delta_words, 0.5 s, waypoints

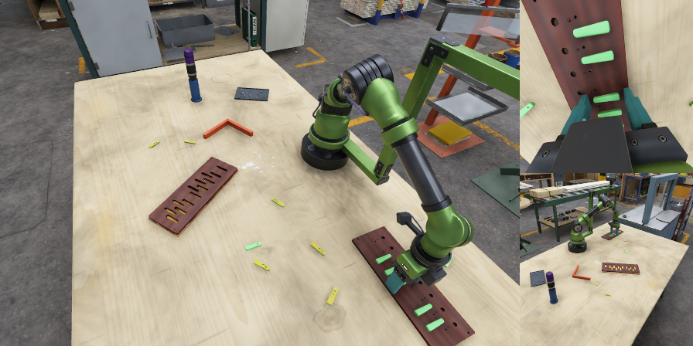R 344 649 280, 0 100 0, -92 0 -39, 58. Camera 1430, 1 72 70, 100 -1 0

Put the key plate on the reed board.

R right 0 close 25
